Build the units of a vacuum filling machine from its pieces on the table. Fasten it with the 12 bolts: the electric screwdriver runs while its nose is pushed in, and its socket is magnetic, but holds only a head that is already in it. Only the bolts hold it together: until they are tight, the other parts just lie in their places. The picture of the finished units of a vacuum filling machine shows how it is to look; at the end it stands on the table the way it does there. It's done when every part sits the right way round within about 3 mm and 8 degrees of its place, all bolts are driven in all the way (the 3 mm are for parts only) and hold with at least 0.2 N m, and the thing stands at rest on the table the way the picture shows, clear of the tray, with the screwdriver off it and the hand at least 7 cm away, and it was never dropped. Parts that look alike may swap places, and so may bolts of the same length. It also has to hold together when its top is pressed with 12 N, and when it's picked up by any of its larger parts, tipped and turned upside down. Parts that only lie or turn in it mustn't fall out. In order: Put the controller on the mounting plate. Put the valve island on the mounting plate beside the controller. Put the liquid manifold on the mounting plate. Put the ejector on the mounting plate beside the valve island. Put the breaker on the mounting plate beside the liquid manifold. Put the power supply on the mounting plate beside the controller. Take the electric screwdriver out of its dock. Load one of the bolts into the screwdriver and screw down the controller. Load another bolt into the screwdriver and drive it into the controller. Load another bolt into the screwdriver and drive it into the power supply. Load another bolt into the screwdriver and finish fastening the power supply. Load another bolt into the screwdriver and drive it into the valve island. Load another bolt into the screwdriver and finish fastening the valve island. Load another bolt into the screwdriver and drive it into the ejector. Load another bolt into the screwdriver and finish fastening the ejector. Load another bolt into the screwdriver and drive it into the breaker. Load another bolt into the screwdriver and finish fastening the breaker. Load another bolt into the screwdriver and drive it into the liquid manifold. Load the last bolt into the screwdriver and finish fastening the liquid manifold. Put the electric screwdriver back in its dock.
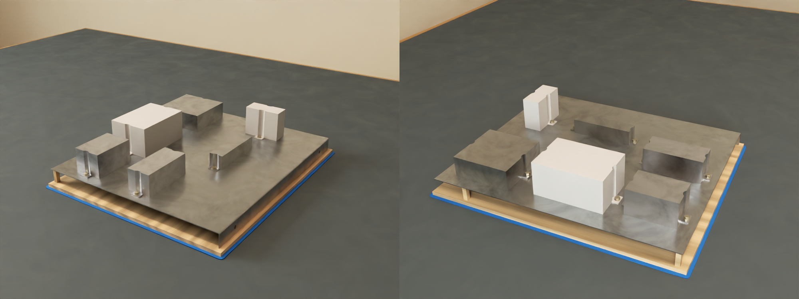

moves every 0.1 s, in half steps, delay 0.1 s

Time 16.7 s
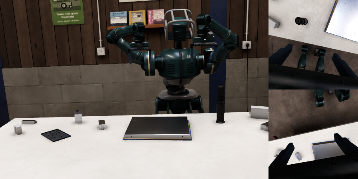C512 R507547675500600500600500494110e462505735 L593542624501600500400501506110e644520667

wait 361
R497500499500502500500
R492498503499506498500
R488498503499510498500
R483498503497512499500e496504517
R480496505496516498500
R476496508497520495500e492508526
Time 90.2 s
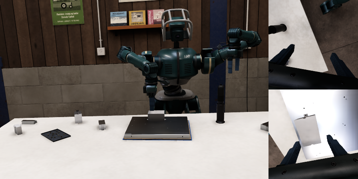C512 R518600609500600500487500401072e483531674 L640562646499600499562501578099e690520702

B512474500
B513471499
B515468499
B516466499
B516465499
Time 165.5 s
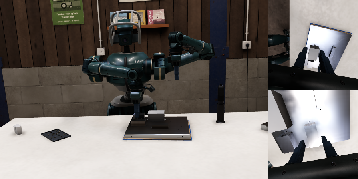C512 R498604592500600500487500401045e436543633 L554562614500600501487501401033e606532662

R432500500500490500500
R411500501500488500504
R401498503500486500500
R398496502500484500500e409486516
R397496505501484502500
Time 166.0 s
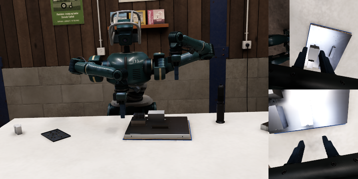C512 R477603592500600500498500400049e418541633 L554562614500600501487501401033e606532662

R397496505501486502503
R394498504501486502500
R396500503500486500503
R400500505500484500500
R401500507501484502500
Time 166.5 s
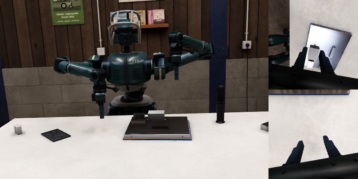C512 R452603593500600500510500401054e395540641 L554562614500600501487501401033e606532662

R399500508501486502500
R399500508500486500503e438502545
R397500508500486500500
R397498508501486502500
R397500508501486502500
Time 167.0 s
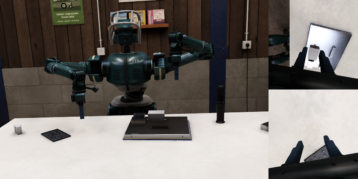C512 R423603595500600500525500403057e377541653 L554562614500600501487501401033e606532662

R399500508500484500503
R398500509500484500500
R396500510501486502500e465504545
R398502509501486502500
R400500505500486500503
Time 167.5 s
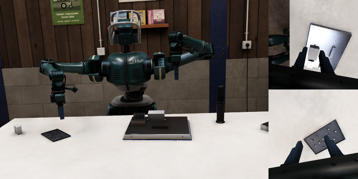C512 R398603597500600500537500407060e365544665 L554562614500600501487501401033e606532662

R401498503500486500500
R401496500501486502500
R402498502501484502500
R402502504500484500503
R397504505500486500500
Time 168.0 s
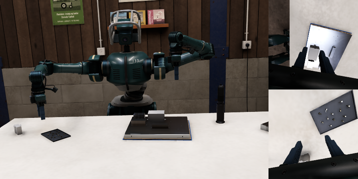C512 R369602598500600500551500414066e360546673 L554563614500600501487501401033e606532662

R398504502500486500500
R398500502498486501500
R406502504499486503500
R424508502501488502500
R449512501501492502505
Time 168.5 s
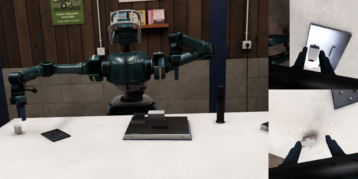C512 R342603599500600500561500421066e360549674 L554562614500600501487501401033e606532662

R475512501
R489508502498498501500
R496504500498500501497
R500502500500500500500
Re503492498
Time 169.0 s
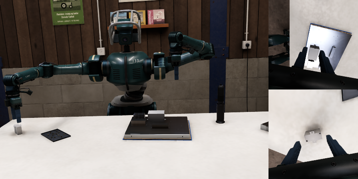C512 R337605600500600500564500423068e360550672 L554562614500600501487501401033e606532662

hold
hold
hold
hold
hold
hold
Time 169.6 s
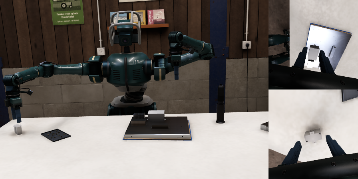C512 R337605600500600500564500423068e361549672 L554562614500600501487501401033e606532662

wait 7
R500502500
R498510501
R497520499
R497528499
R499532498
R500534500
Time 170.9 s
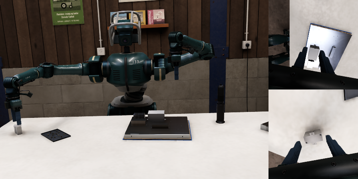C512 R337609600500600500564500423068e361550671 L554562614500600501487501401033e606533662

R500532500
R500526500
R499518498
R499510498
hold
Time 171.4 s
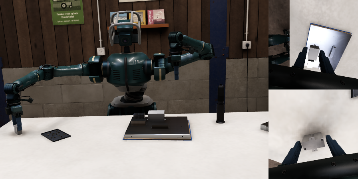C512 R337617599500600500564500423068e361553671 L554562614500600501487501401033e606533662

hold
R500500500500502500473
hold
R500500500500500500500
hold
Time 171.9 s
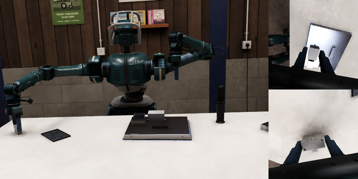C512 R337617599500600500563500422057e361553670 L554562614500600501487501401033e606533662

hold
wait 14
L500500500501500502504
R500492500 L489504497501500509500
R503482501 L474508492502498518504
R509466499499502498500 L452518483502498534500
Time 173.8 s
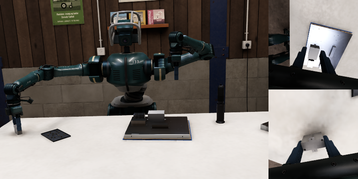C512 R337617599500600500563500423053e361553670 L554563614499600501487501401037e606533662

R518456498499502494500 L429526476504498552506
R543458497499506484500 L415532473505498561500e509530495
R571466494501512476500 L409532471507498564505
R593476494501514471500 L408530470506498567500
R604480497501516467500 L410528469506498567506
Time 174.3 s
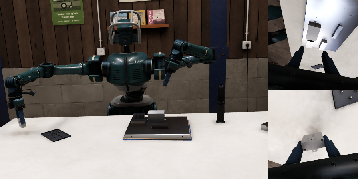C512 R343608599508600499560495420053e361550672 L537569609460592504488500401049e607539660

R607478498501516464500 L411522470506498567500
R606478496501516464500 L411520470506498567505
R604478497504516465500 L413520469506496567500
R604480497506516464500 L413520469506498567506e477562467
R604482497506514464500 L418518471507498564500
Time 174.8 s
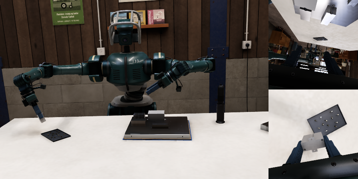C512 R370602598536593497544480413053e359551675 L513575601416553508490500400061e606553654

R607482495505514462500 L425516474507498561500
R606482496506514464500 L436514481506498548500
R599478497507512465500 L445508487503498531500
R598474498508512464500 L459504495501500516500
R599474497510512463500 L477502500500500507500
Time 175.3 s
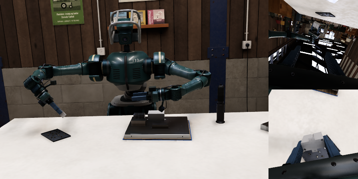C512 R400597597566575496523474406053e359553675 L492580594400503509491501400067e596571646

R601474496510512463500e504510491 L491502501
R601476496510510463500
R600478495510508463500
R602478494510508463500
R604476497511508465500e514518477
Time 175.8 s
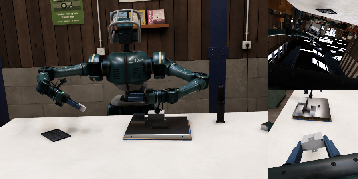C512 R427591596586550494506478403053e360557672 L489580594400500509491501400067e594573645

R602476498511508465500
R602480498513506464500
R601484496513504464500e526536465
R600480495512502467500 Le503498498
R597476494512502467500
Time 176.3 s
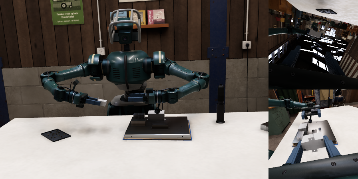C512 R454586595598520493495490401053e365564664 L489580594400500509491501400067e594573645

R583478498509502473500
R566486499506502482500
R542490500504502491500
R524496501
R510498501
